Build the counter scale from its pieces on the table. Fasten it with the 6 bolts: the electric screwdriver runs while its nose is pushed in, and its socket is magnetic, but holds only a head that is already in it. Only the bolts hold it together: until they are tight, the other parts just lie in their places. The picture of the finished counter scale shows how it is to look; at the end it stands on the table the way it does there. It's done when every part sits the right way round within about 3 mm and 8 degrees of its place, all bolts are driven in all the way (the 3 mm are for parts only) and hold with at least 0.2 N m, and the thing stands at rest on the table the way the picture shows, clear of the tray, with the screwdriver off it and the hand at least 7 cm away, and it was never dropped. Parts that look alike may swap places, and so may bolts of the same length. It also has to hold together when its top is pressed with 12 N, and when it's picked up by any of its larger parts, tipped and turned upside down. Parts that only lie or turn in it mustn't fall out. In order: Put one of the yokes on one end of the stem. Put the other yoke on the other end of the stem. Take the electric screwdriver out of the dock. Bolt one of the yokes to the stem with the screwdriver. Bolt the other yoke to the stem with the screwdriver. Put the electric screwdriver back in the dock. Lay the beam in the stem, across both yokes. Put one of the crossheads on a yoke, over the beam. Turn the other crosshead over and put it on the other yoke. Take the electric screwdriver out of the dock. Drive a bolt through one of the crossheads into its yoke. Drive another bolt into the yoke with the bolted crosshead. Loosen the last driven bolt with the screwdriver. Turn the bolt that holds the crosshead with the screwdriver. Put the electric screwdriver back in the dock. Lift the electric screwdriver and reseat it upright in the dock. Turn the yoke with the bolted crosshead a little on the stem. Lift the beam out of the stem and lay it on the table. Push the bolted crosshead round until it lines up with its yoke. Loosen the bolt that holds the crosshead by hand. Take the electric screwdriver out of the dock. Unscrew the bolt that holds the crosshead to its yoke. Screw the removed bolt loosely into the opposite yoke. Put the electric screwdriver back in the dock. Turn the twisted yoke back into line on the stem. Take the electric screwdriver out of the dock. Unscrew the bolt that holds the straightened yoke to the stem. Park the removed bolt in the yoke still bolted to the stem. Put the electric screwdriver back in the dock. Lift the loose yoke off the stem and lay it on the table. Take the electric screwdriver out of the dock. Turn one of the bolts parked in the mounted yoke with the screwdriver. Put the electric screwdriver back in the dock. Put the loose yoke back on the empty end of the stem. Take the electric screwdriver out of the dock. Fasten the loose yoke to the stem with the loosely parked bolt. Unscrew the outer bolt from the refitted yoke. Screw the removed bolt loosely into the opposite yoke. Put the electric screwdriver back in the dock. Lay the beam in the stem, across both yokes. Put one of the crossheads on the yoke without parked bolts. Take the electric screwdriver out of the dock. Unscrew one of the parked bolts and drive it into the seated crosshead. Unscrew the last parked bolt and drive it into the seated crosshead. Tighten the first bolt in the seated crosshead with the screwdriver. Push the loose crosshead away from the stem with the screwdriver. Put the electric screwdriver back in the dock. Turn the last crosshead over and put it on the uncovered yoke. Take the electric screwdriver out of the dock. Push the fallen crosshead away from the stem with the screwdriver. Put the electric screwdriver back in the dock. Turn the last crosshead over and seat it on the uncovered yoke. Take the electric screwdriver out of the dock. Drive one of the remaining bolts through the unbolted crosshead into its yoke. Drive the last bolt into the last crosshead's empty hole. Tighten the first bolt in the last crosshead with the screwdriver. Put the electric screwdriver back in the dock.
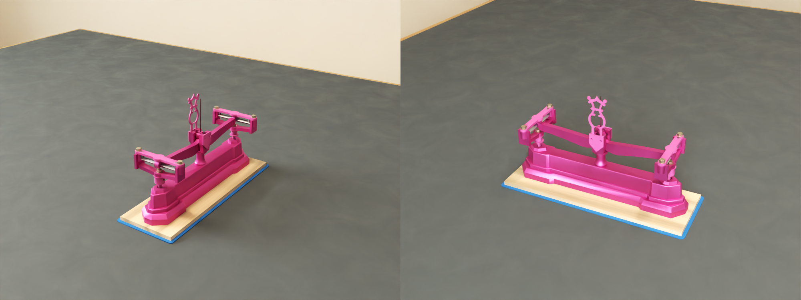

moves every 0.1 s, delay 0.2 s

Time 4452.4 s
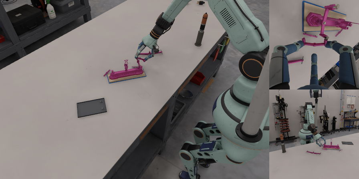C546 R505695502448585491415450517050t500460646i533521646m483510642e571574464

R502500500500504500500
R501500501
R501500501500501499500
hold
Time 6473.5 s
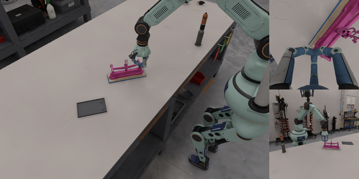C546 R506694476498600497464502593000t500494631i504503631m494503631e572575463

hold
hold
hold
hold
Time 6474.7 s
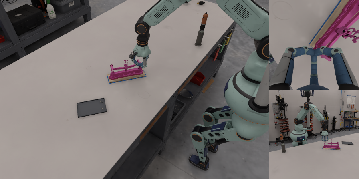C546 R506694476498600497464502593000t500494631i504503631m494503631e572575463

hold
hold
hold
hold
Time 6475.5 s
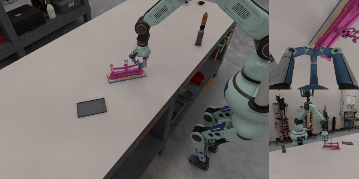C546 R506694476498600497464502593000t500494631i504504631m494502631e572575463

hold
hold
hold
hold
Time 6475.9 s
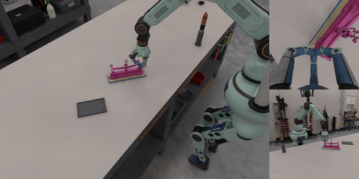C546 R506694476498600497464502593000t500494631i504503631m494502631e572575463

hold
hold
hold
hold
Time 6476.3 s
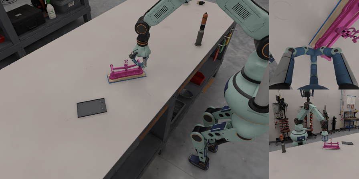C546 R506694476498600497464502593000t500494631i504504631m493502631e572575463

hold
hold
hold
hold
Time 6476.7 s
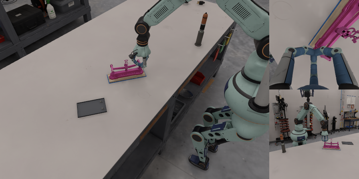C546 R506694476498600497464502593000t500494632i504504631m494503631e572575463

hold
hold
hold
hold
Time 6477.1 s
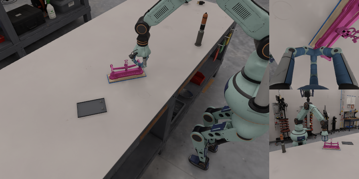C546 R506694476498600497464502593000t500495631i504503631m494502631e572575463

hold
hold
hold
hold
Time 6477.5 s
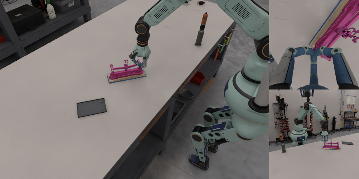C546 R506694476498600497464502593000t500494631i504504631m494502631e572575463

hold
hold
hold
R500499500
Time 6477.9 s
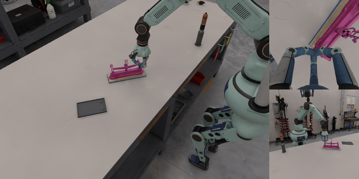C546 R506694476498600497464502593000t500495631i504503631m494502631e572575463

R500499500
R500497500
R500501500i493495494m509496494
R500502500t500506496
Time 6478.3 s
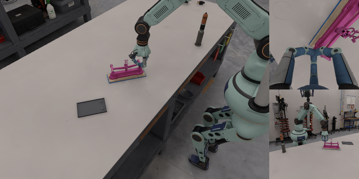C546 R506693476498600497464502593000t500495632i503503632m494502631e573574463

hold
hold
hold
hold
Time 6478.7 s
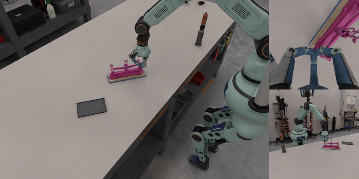C546 R506693476498600497464502593000t500495632i503503631m495502631e572575463

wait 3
R500498500
R500494500
R500493500
hold
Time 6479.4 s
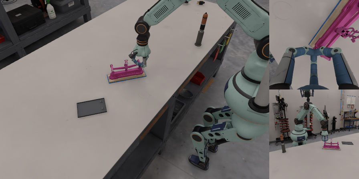C546 R506692476498600497464502593000t500495632i503503631m495502631e573574463

hold
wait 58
R500499501t500505497i494495495m507497495
R499497501t500501499i498498498m503499498
R500494503t500493500i506503500m495504500
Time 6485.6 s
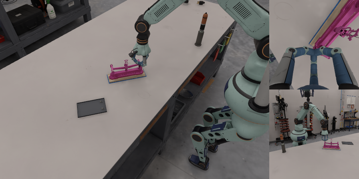C546 R506691476498600497464502593000t500495632i503503631m495502631e573573463

R501491507t500491501i509504501m493505501
R501488512501500499500t500489500i511505501m490507501
R502486516t500491500i509505501m491505501
R503487517502500499500t500491501i509505501m491505501
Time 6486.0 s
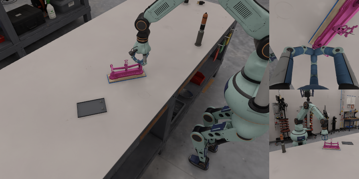C546 R506689478498600497465502593004t500489632i508505632m491505631e574572463

R503490516t500494500
R502492514501500499500t500495500i505503500m495503500
R501495510
R500498506
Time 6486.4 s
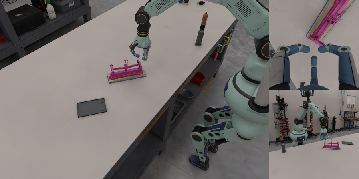C546 R508683486499600499465501594029t500477632i519511633m480511633e577571466

hold
hold
hold
hold
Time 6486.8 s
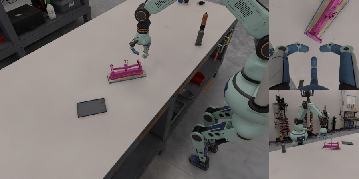C546 R508682488500600499464500593034t500475632i522512633m478512632e577571466

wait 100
Rt500495504i504502504m496502504
Rt500484511i517510513m483510513
Rt500465515i535520515m465520515
Rt500456510i541523509m460524509
Rt500461502i528516502m473516502
Ri517510498m483510498
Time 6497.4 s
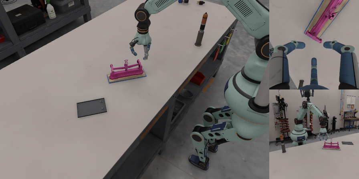C546 R508682488500600499464500593073t500457644i539523646m460523646e577571466

hold
Ri503502499m496502499
hold
hold
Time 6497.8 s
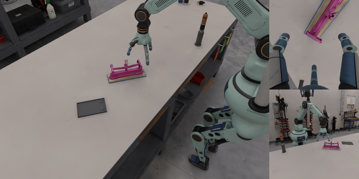C546 R508682488500600499464500593142t500418647i571541647m429541647e577571466

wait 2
R501499500t500502500i498499500m502499500
R503497502500501499500t500513500i490494500m510494500
R507494505500502499500
R514489511499503499500t500510500i492495499m509495499
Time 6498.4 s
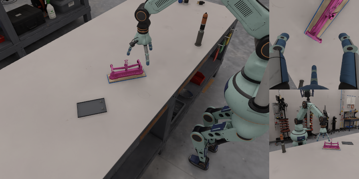C546 R508682488500600499464500593142t500418647i570540647m430541647e577571466

R522485516499505499500t500506500i492496499m509495499
R529483520499507499500t500505500i491495500m510495500
R534480524499508498500t500505500i490495500m510494500
R537480527499509498500t500506500i490494500m511494500
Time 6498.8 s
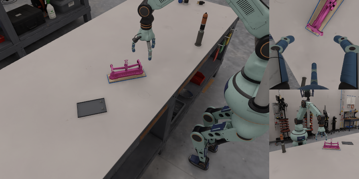C546 R514678492501600499469502595117t500433647i558533647m443533647e581567468

R537481528499509498500t500507500i490494500m510494500
R538482527499509498500t500508500i490494500m510494500
R538482526500510498500t500508500i490494500m510494500
R538483526500510499500t500509500i490494500m510494500
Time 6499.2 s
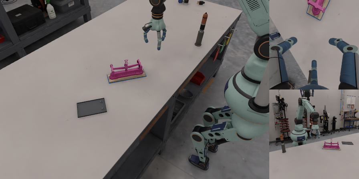C546 R530669504503600497482504598093t500441647i546526647m456526647e592559471

R539484527501510499500t500509500i495497500m504497500
R539485528501511499500t500511500i495497500m504497500
R538486529501511499500t500512500
R537486529501511499500t500504499i492496498m508496498
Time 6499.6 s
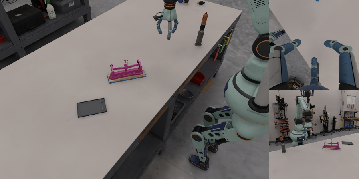C546 R547661516503600496497504600069t500452647i535520647m466519647e603552472

R538486528501511499500t500514496i480488493m520489493
R540487527502512499500t500521493i473484488m527485488
R541487527502512499500t500500501i506504502m494504502
R540488527502512500500m484509506
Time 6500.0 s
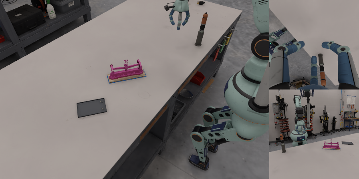C546 R566654530503600497517503599036t500468644i520511643m480511643e613548474

R539488529502512500500
R540489529502512500500
R540490529502512500500
R540490528502512500500
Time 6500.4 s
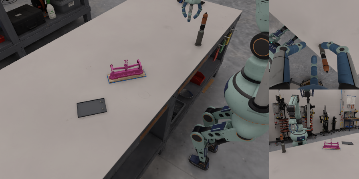C546 R583649543502600499535500594053t500464646i529517646m471517646e619546475

R541492528502511499500i501500500
R537494526501510500500
R531496522500509500500
R524498518500508500500
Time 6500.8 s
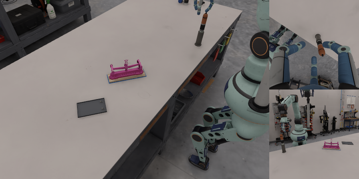C546 R601645555501600501551499586055t500464647i531518647m469518647e624547479

R516501512499505500500
R509501506499502500500
hold
hold
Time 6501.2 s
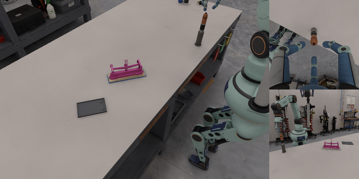C546 R610645562500600499559501581056t500464647i531518647m469518647e626549484

hold
hold
hold
hold
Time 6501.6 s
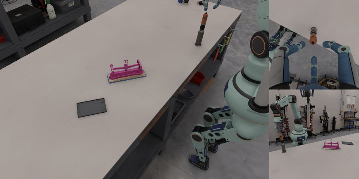C546 R610644562500600500559500581056t500464647i531518647m469518647e626549484

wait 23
R500501501t500501500i499500500m501500500
R500505501
R500511501i498499500m502499500
R499519500t500505499i493496498m507496498
R499526500t500510497i488493496m512493496
R500533499t500501500i501500500m499500500
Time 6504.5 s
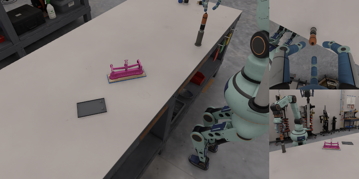C546 R610648563500600499559500581053t500465647i530517647m471517646e625550486

R500535500m495503502
R500534500i506503502
R500531500
R499526499
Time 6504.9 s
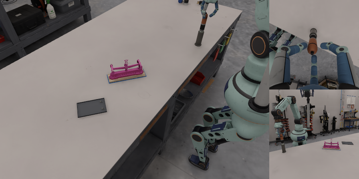C546 R610662563500600499559500581048t500468646i527516646m473516646e624554491

R499522499
R500515500
R500510501
R500505501
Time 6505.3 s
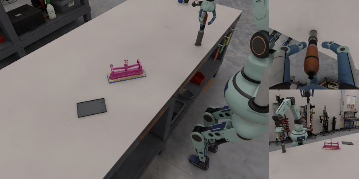C546 R610673562500600499559500581050t500467646i528516646m471517647e623557496

hold
hold
hold
hold
hold
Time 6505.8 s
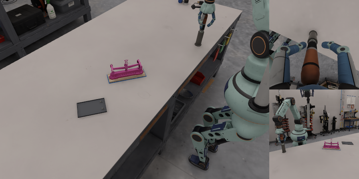C546 R610675563500600500559500581050t500467646i528516646m471517647e623558496

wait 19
R500501500
R500502500
R500504500
R500506500
R500506500
R500505499
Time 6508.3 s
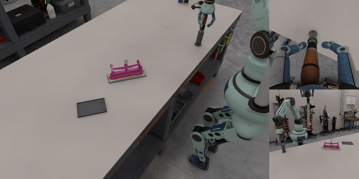C546 R610676563500600500559500581050t500467646i528516646m471517647e622558497

Rt500502500i499499500m502499500
Rt500504499i495497499m506496498
Rt500514495i482490493m518489492
Rt500523491i471484485m529483485
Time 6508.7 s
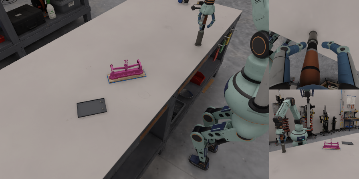C546 R610677562500600500559500581049t500467646i528516646m472517647e622559497

Rt500521491i475486486m524486486
R501504501i485491492m516491492
Rm515491492
Rt500524487i480487486m521487485
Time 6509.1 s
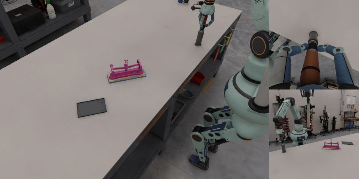C546 R610677562500600499559501581023t500475645i514509642m486509642e622559497

Rt500526487i478486485m523486484
Rt500526486i478486484m523485483
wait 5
R501503501
R501501501m522484483
R501497501i478485484
R500491501
R500483500
R500476499i479485484
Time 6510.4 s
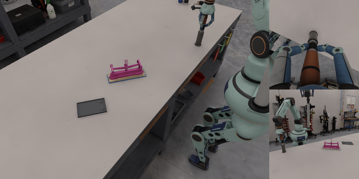C546 R610675563500600499559501581022t500475644i514508642m486508642e623558496

R500470499
R500467500
R500465500
R500464500
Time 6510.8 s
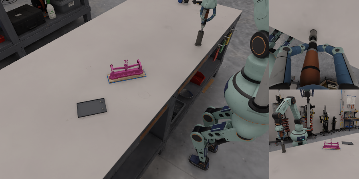C546 R610663562500600500559500581022t500475644i514508642m486508642e624553491

R500466500
R500470500500501500500m522483482
R500478500
R500485500500500500500t500527486i479484484
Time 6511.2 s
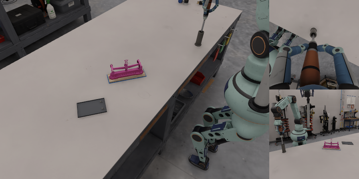C546 R610649562500600500560500580022t500475644i514508642m486508642e626549485

R500492500
hold
hold
hold
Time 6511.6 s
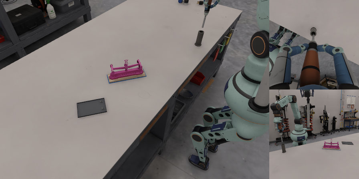C546 R610645562500600500560500580022t500475644i514508642m486508642e626549483

Ri480484484
hold
hold
hold
Rt500527485
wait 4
Ri480484485m521482482
hold
hold
Ri481484485
hold
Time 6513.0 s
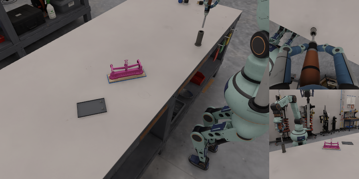C546 R610645562500600500560500580022t500475644i514508642m486508642e626549483

hold
hold
hold
hold
hold
Rt500528484
hold
hold
hold
hold
Ri482484486
Rm521482483
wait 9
Ri483483486
Rt500529483
hold
hold
hold
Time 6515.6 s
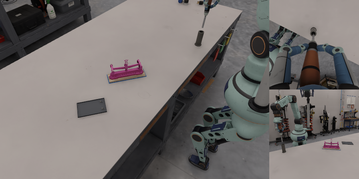C546 R610645562500600500560500580022t500475644i514508642m486508642e626549483

hold
Ri483484487
hold
hold
hold
hold
hold
hold
Rm520481483
hold
hold
hold
hold
hold
hold
Ri484484487
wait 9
Ri484484488
hold
hold
Rt500530483
R499499500500499500500
R498498498500496500500
R495497494501492499500t500529483
R489497487501485499500
R483497480501478499500
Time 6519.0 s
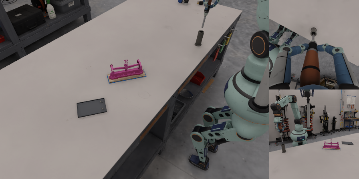C546 R609644561501600501554499584022t500475644i514508642m486508642e626548482

R476497472501473499500m519480483
R470498465500470498500t500530483i485484488
R467500463499470498500
R466502462498471499500t500529484
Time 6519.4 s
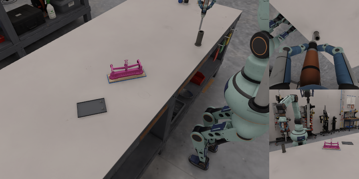C546 R599644549502600503517497598022t500475644i514508642m486508642e624544473

R464503461497472500500
R464503461497473500500t500529483
R464506460497473500500
R464508458497473500500
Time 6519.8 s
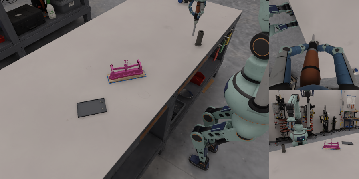C546 R584645532503600501474500597022t500475644i514508642m486507642e622542466

R465508458497474500500
R466507460497474500500
R465507460498474501500
R466508459498475501500
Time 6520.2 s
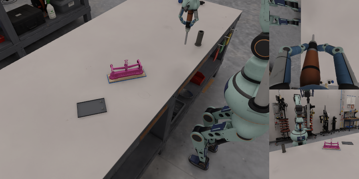C546 R568649514504600499438503578022t500475644i514508642m486507642e619542462

R466508459497474501500
R465509460497474501500
R464510460498474501500
R464511460498474501500t500530483
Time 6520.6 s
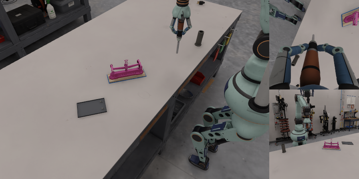C546 R556652498504600499415504552022t500475644i514508642m486507642e616542460

R465511458498473501500
R467511458499473501500
R469511458499473502500t500529483
R470511458499472502500
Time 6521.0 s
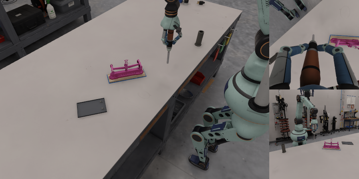C546 R540657480504600499401504513022t500475644i514508642m486507642e608545458

R471512460499470502500
R473513463499470502500t500530483
R479512469500472501500
R484511476500476501500t500529483i485483488
